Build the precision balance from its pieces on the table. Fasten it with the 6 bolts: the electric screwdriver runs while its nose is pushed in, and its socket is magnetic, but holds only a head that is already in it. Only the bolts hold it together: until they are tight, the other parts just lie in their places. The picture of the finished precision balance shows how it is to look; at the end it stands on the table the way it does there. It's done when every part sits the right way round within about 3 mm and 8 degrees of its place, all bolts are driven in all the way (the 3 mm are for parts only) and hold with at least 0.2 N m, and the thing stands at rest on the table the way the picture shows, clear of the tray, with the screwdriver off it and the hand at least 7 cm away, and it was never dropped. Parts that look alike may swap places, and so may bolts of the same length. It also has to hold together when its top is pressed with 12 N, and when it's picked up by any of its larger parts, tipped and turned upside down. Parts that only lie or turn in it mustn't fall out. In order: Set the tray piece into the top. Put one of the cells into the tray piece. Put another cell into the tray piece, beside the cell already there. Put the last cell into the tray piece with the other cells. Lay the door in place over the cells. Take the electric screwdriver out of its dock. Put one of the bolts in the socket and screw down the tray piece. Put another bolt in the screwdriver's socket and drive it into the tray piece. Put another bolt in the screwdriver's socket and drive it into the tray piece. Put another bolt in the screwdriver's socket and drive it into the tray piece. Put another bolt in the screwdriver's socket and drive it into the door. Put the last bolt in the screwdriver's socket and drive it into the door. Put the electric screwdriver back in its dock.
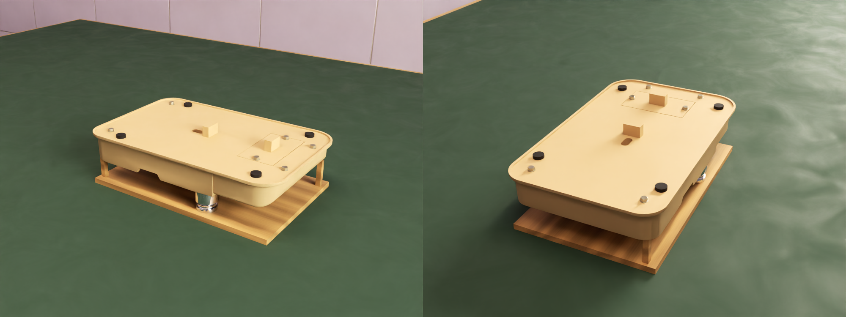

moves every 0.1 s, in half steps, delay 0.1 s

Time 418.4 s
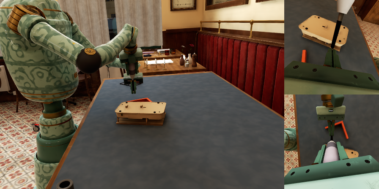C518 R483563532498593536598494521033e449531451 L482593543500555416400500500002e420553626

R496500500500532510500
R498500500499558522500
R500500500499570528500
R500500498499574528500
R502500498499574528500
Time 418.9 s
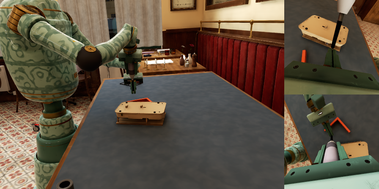C518 R483563532498593536597510478033e450529450 L482593543500554416400500500002e420553626

R502500500499574528500
R502500500499572528500
R500500500499566526500
R498500500499542516500
R498498500500516506500
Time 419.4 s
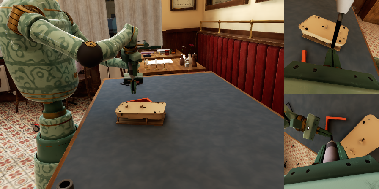C518 R483563531498593536559530425033e451525448 L482593543500554416400500500002e420553626

hold
hold
Re515450485
hold
hold
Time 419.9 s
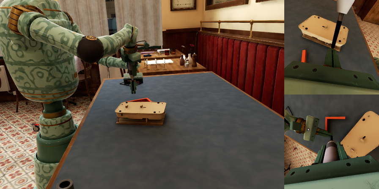C518 R483563531498593536557530423033e453520447 L482593543500554416400500500002e420553626

R498500500
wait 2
R500498502
R500496502
R498496502
R496496502
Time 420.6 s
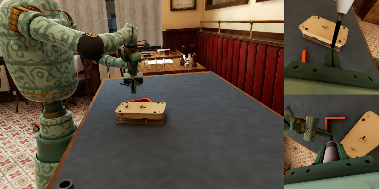C518 R483563531498593535557530423033e453518447 L482593542500554416400500500002e420553626

hold
R498496502
hold
hold
hold
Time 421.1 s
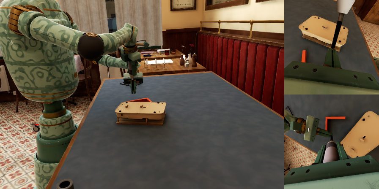C518 R483563532498594535557530423033e454518447 L482592543500554416400500500002e420553626

hold
R500498500
hold
R500498502
R498498502
R496500500
hold
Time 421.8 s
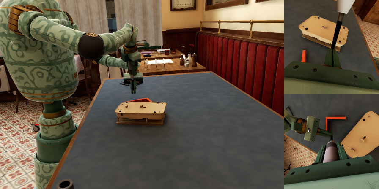C518 R483563532498593535557530423033e454518447 L482593542500554416400500500002e420553626

R496500498
R498500496
R500500498
R504498500
R502498502
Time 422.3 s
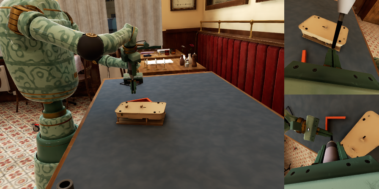C518 R483563532498593536557531423033e453518447 L482593542500554416400500500002e420553626

hold
R498498504502480492500
R496496504503450482500
R496498504503434474500
R494498502503428472500
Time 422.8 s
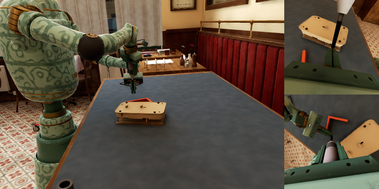C518 R483563532498594535576525439033e454518447 L482593543500554416400500500002e420553626

R496498500503426472500
R496498500501426474500
R496500502501426474500
R496500502501426474500
R498498502503446480500
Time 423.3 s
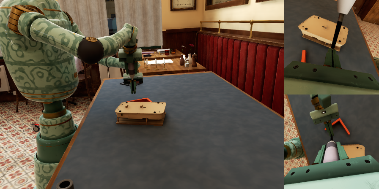C518 R482563532498594535600501504033e453521448 L482593542500554416400500500002e420553626

R498498500502476492500
hold
hold
R498500502500500500500
hold
hold
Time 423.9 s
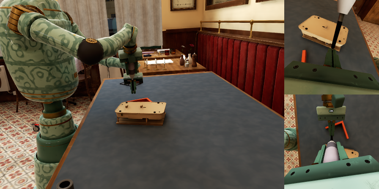C518 R482563532498594535598494521033e452522448 L482593543500554416400500500002e420553626

R498498500e508472492
hold
hold
hold
R498498502
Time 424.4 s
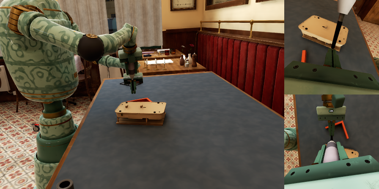C518 R482563532498594535598494521033e453519447 L482593542500554416400500500002e420553626

R498498504 L500498500
R496500502
R496500500
R496500498
R498500496
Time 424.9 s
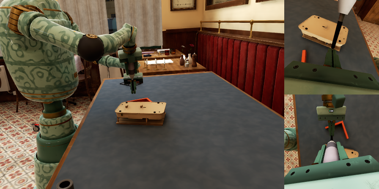C518 R482563532498594535598494521033e453519447 L482593543500554416400500500002e420553626

R500502498
R502500500
R502498504
R502498506
R498498504
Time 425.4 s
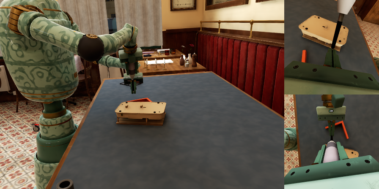C518 R482563532497594535598495521033e453519447 L482593543500554416400500500002e420553626

R496498500502508502500
R496500500501534512500
R496500500499560524500
R498500500499570528500
R500500500501572528500
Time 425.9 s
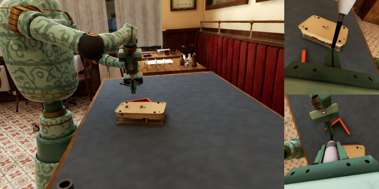C518 R482563532498594535599506490033e454517447 L482593543500554416400500500002e420553626

R500500498501572528500
R502500500499572528500
R500498500499572530500
R500498500499566526500
R498498500499540516500
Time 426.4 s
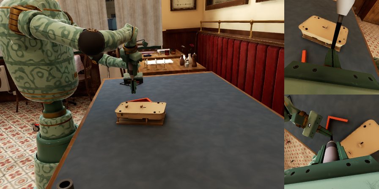C518 R483563532498594535571526435033e455514446 L482593542500554416400500500001e420553626

hold
hold
hold
Re506480498
hold
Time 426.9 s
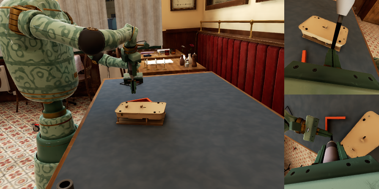C518 R483563532498594535557530423033e455513446 L482593543500554416400500500001e420553626

hold
hold
hold
hold
hold
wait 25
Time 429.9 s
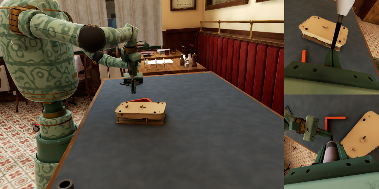C518 R483563532498594535557530423033e456511446 L482593542500554416400500500001e420553626

hold
hold
L500498500500500500514
L500500500500500500506
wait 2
L498500500500500500512
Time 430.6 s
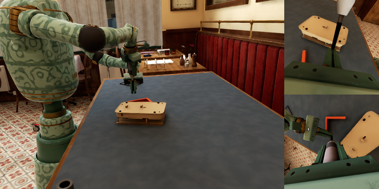C518 R483563532498594535557530423033e456511446 L482593542500554416400500500004e420553626

R498496500
hold
hold
R498496498
L498496502
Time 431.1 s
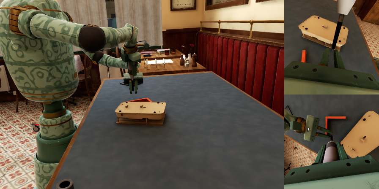C518 R483563532497594535557530424033e456511446 L482593542500554416400500500016e420553626

R500494498 L498496506500500498500
R498490494498500500500 L497494514500504492500
R496484490496502500500 L497492522501510484500
R489478477488500497500 L497492530501516476500
R480476459480494497500 L498494538504524466500
